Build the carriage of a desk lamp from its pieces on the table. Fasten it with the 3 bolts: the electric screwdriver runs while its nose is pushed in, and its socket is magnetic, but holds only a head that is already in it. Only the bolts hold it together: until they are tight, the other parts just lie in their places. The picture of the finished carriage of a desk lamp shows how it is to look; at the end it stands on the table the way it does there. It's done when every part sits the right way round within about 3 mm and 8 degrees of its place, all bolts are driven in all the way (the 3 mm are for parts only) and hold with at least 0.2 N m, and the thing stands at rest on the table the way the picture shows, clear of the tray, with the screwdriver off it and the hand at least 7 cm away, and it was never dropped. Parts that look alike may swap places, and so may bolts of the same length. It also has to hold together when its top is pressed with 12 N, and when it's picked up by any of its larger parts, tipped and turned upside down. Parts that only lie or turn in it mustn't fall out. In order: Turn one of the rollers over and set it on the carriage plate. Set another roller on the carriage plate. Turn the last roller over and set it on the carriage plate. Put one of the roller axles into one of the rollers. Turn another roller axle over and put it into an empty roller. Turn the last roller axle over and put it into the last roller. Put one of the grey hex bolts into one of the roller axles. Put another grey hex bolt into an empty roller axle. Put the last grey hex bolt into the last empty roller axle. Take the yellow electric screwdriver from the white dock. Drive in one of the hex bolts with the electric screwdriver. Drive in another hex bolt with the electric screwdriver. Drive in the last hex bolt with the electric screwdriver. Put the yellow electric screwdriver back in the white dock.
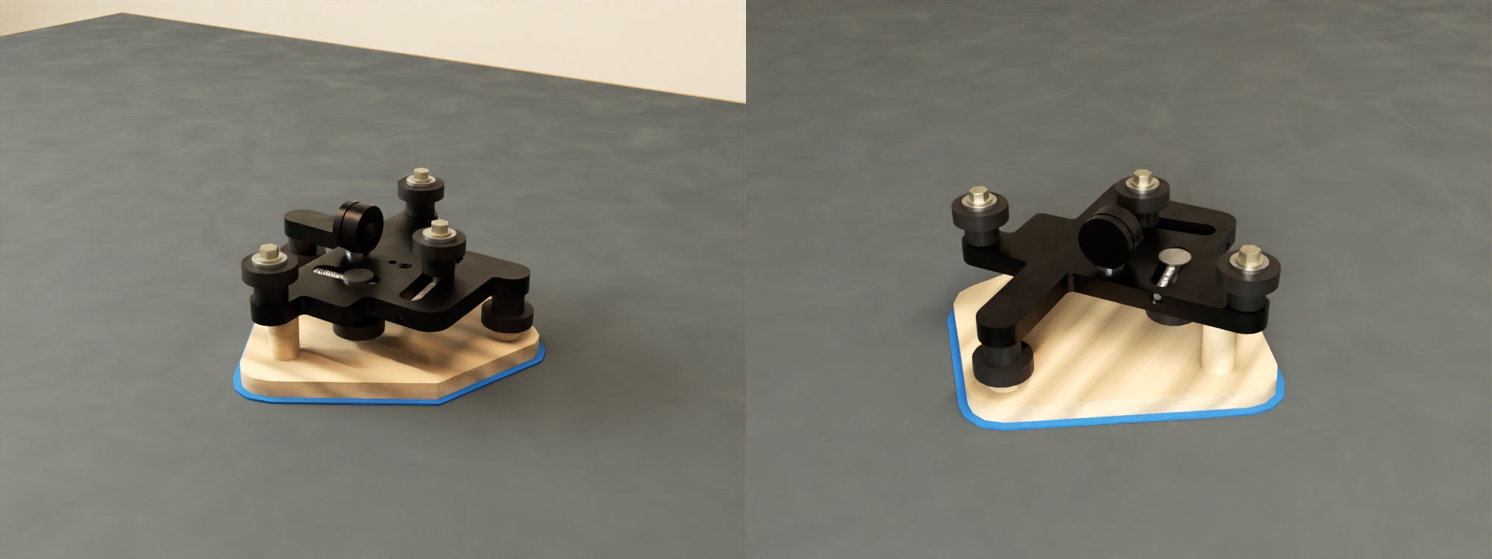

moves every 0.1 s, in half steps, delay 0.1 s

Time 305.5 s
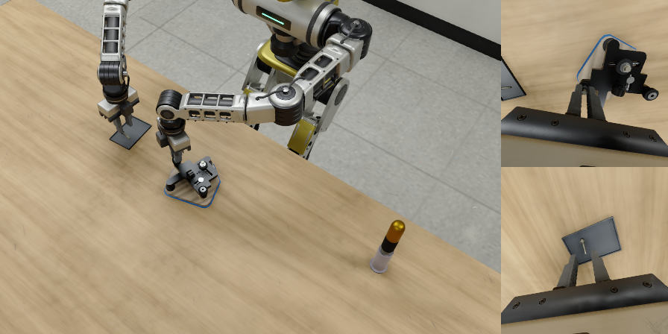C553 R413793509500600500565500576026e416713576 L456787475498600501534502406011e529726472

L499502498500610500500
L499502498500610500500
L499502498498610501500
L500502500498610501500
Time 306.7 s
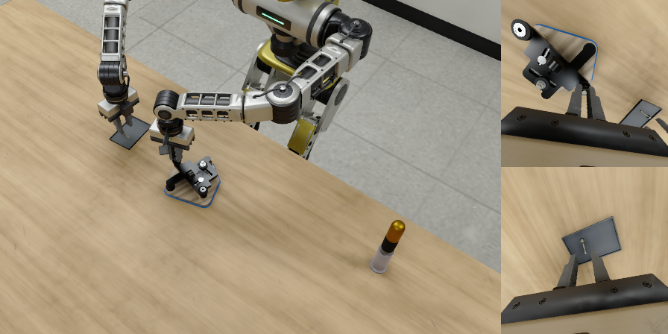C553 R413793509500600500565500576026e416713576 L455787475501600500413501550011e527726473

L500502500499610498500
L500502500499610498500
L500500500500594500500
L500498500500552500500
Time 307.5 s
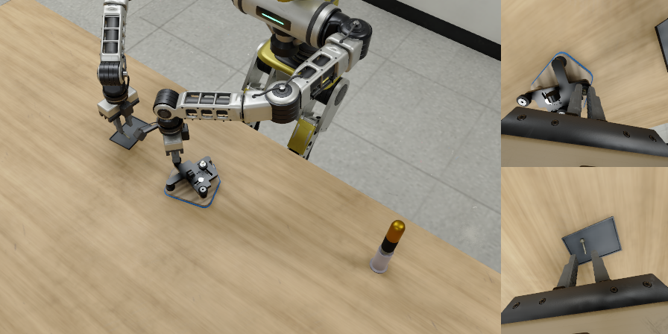C553 R413793509500600500565500576026e416713576 L455787476501600499479502598011e527725473

hold
hold
hold
hold
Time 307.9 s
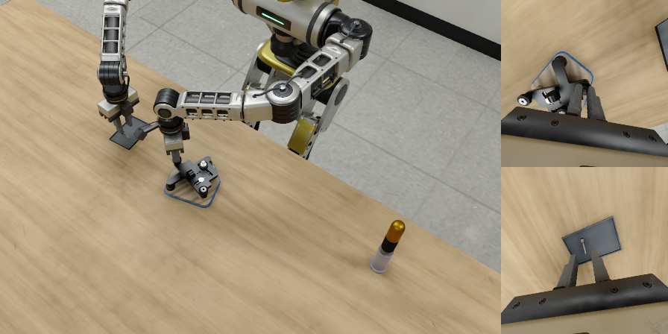C553 R413793508500600500565500576026e416713576 L455786476501600498479502598011e527725473

hold
hold
hold
hold
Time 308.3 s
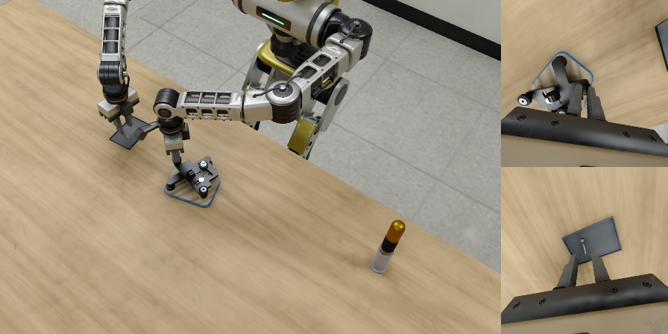C553 R413793508500600500565500576026e416713576 L455786476501600498479502598011e527725473

hold
hold
hold
hold
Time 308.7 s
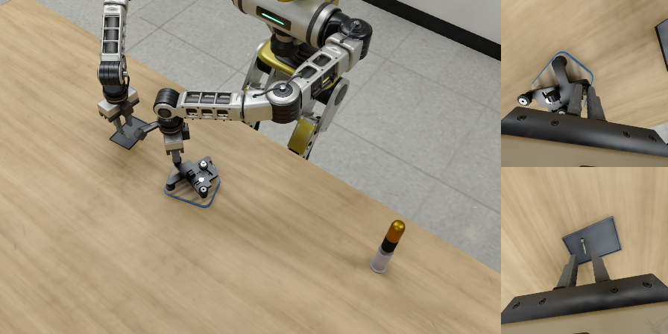C553 R413793509500600500565500576026e416713576 L455786476501600498479502598011e527725473

hold
hold
hold
hold
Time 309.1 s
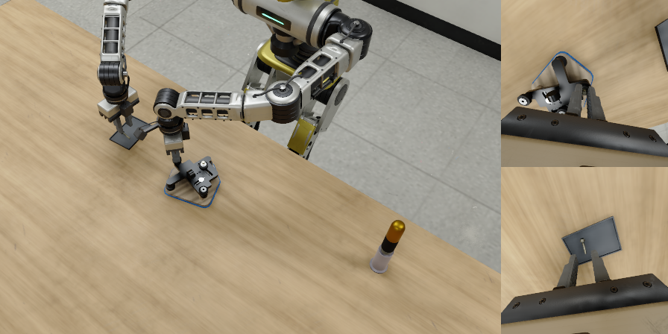C553 R413793509500600500565500576026e416713576 L455786476501600498479502598011e527725473

hold
hold
hold
hold
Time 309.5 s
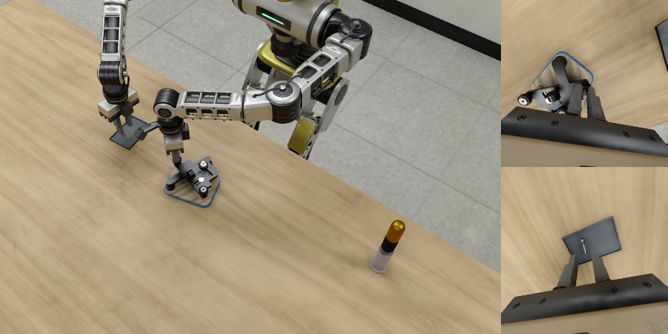C553 R413793509500600500565500576026e416713576 L455786476501600498479502598011e527725473

hold
hold
hold
hold
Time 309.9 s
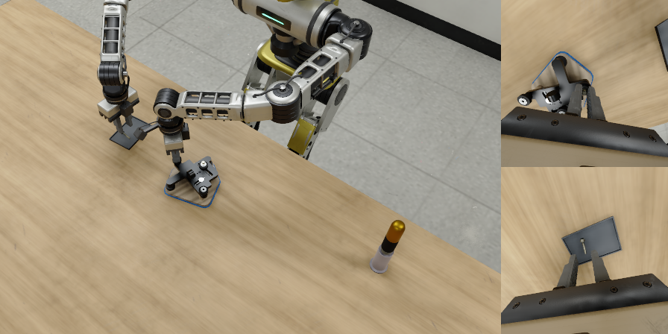C553 R413793509500600500565500576026e416713576 L455786476501600498479502598011e527725473

hold
hold
hold
hold
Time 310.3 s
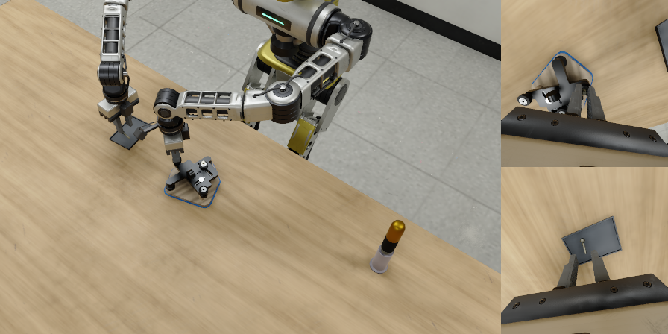C553 R413793509500600500565500576026e416713576 L455786476501600498479502598011e527725473

hold
hold
hold
hold
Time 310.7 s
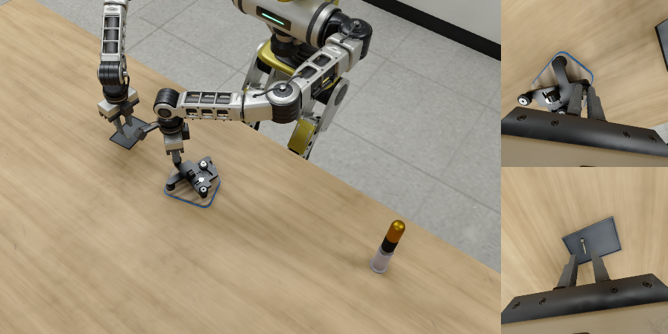C553 R413793509500600500565500576026e416713576 L455786476501600498479502598011e527725473

hold
hold
hold
hold
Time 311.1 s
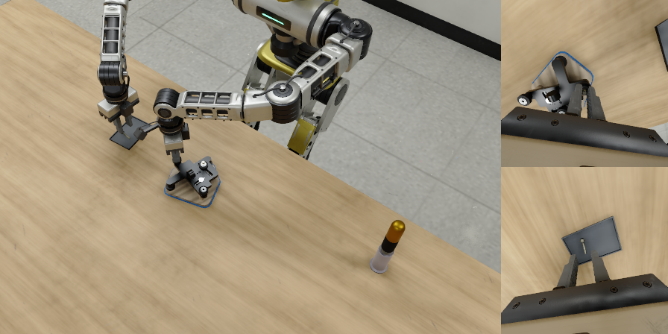C553 R413793509500600500565500576026e416713576 L455786476501600498479502598011e527725473

hold
hold
hold
hold
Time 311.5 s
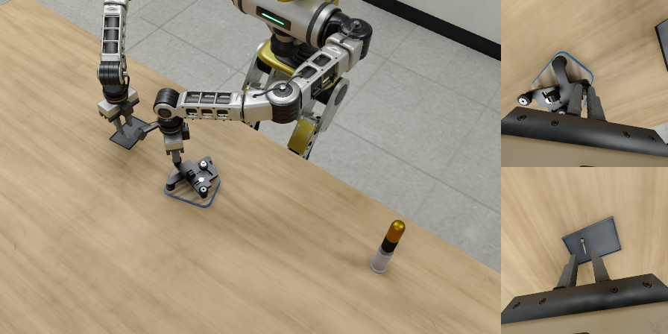C553 R413793509500600500565500576026e416713576 L455786476501600498479502598011e527725473

hold
hold
hold
hold
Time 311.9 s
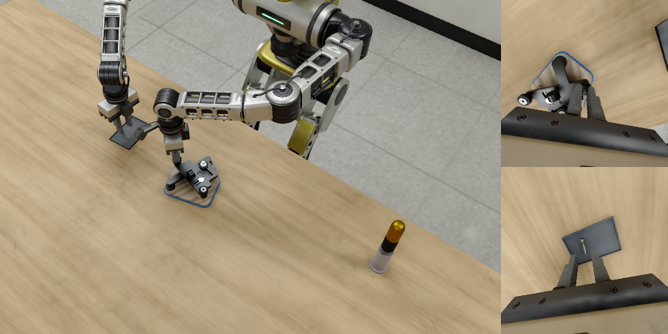C553 R413793509500600500565500576026e416713576 L455786476501600498479502598011e527725473

hold
hold
hold
hold
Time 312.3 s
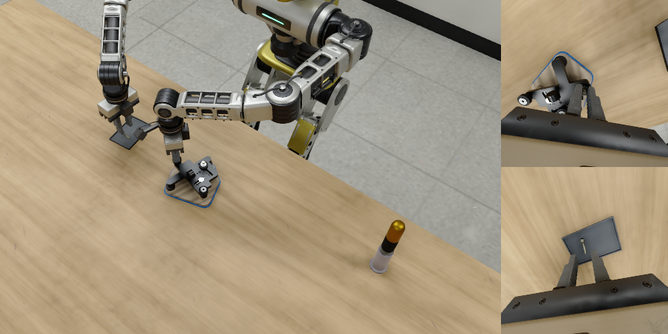C553 R413793509500600500565500576026e416713576 L455786476501600498479502598011e527725473

hold
hold
hold
hold
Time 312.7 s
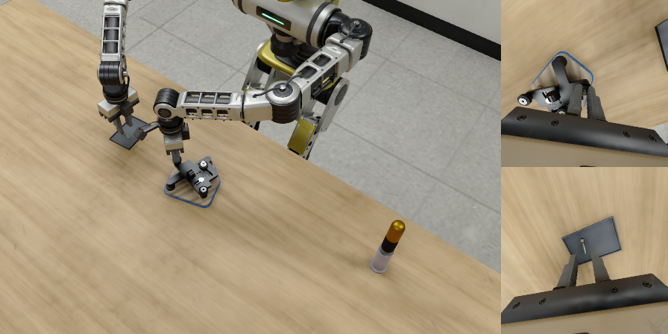C553 R413793509500600500565500576026e416713576 L455786476501600498479502598011e527725473

hold
hold
hold
hold
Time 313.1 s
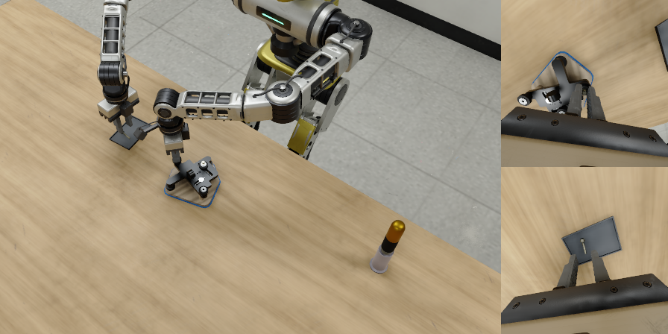C553 R413793509500600500565500576026e416713576 L455786476501600498479502598011e527725473

hold
hold
hold
hold
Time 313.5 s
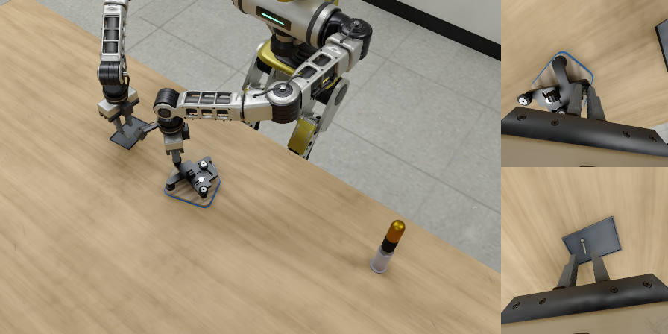C553 R413793509500600500565500576026e416713576 L455786476501600498479502598011e527725473

hold
hold
hold
L498498501
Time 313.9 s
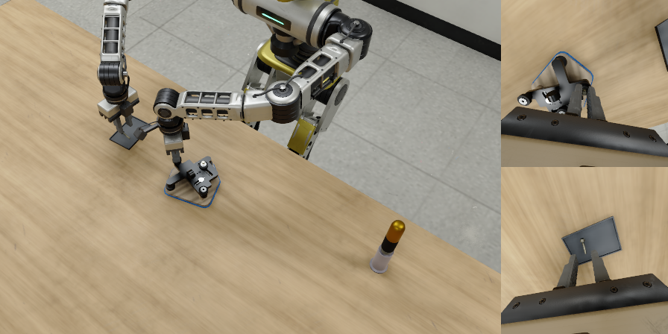C553 R413793509500600500565500576026e416713576 L455786476501600498479502598011e527725473

L498500501500500500514
L498502501500500500510
R500500500500500500485
R500504500 L502500499
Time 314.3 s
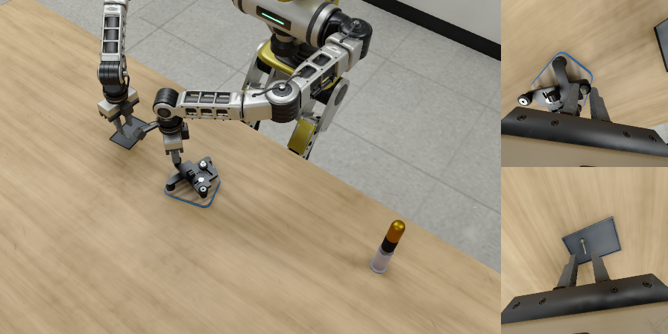C553 R413793509500600500565500576019e416713576 L455786476501600499479502598021e526725473

R500512500 L502494499
R500522500 L500484500
R500528500 L500474500
R500530500 L500466500
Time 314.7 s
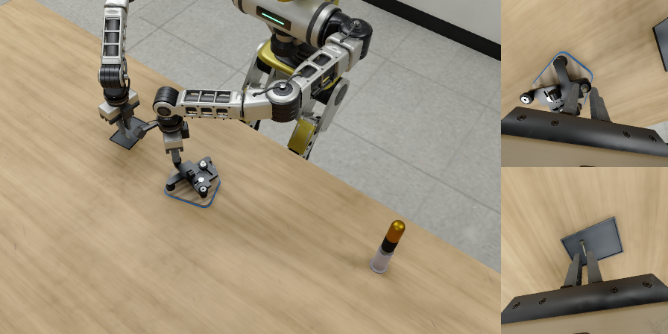C553 R413797509500600500565500576011e416715575 L455783476501600498479502598021e527724473

R500528500 L500460500
R500522500 L500464500
R500518500 L500472500
R500514500 L500486500
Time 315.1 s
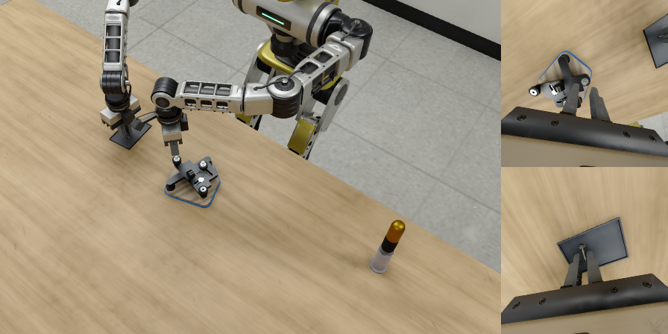C553 R413802509500600500565500576011e416717574 L455776476501600499479502598021e527720473

R500508500
R500504500
hold
R500500500500500500489
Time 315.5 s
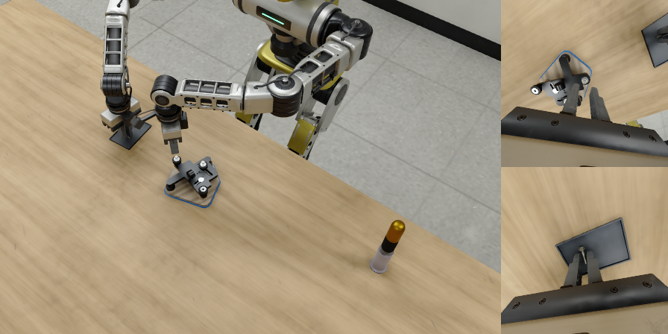C553 R413804509500600500565500576011e416718574 L455775476501600499479502598021e527720473

hold
hold
hold
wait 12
R500496500 L505496502501498502500
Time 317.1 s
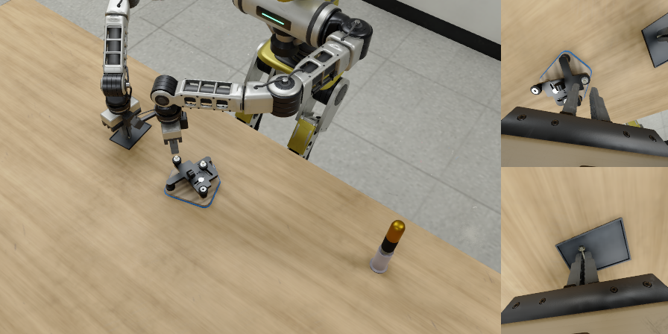C553 R413803509500600500565500576004e416718574 L455775476501600499479502598021e527720473

R500490500 L511492507505492507506
R502478499500498500500 L523486515511480511500
R506466500500494500500 L538480526517468517500
R516456498499480496500 L552470536524458523500
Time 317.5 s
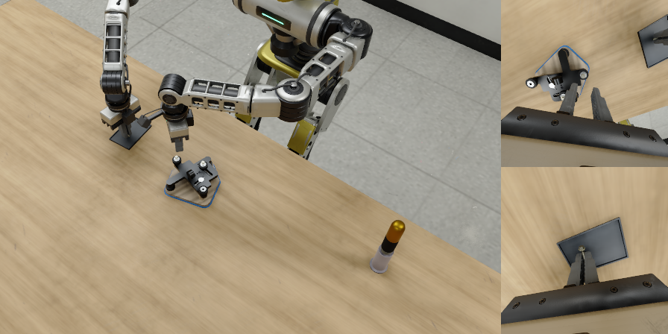C553 R414798509500600500562500579004e416716575 L461772480490599507462490592027e536720466

R531454497495462493500 L563462543531448527500
R548456497490442491500 L569456547539444524500
R563462498486422490500 L571456548545442522500
R571464497481408490500 L571454546548444520500
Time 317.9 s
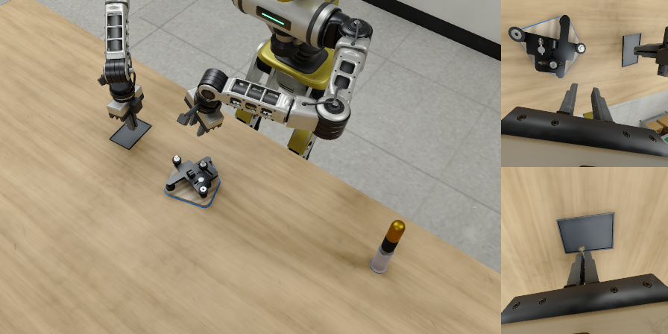C553 R423790508507600495527503596004e415713580 L474763488469592523437462568027e560723456

R576466497478402491500 L571454546552448519500e623518486
R578466496472402493500e496498523 L566458544551454515500
R580466496471402496500 L556462536545462511500e596516505
R579464494466402500500e499498513 L542470527534474506500
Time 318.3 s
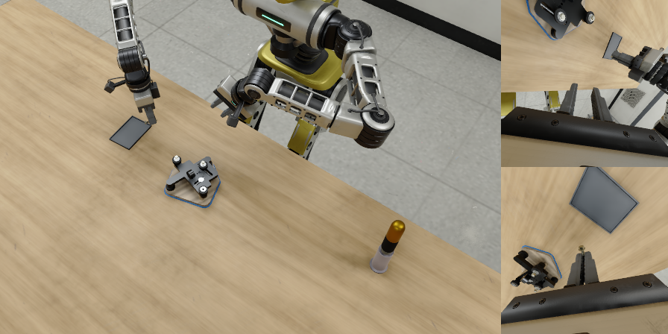C553 R440782507518597485457522587004e414713584 L488754497448576538427437526027e584726455

R578470498464402501500 L527486520525484503500
R578462496460404502500 L512488510514492503500
R578468498459406505500 L506498504
R577466495456406508500e499506503
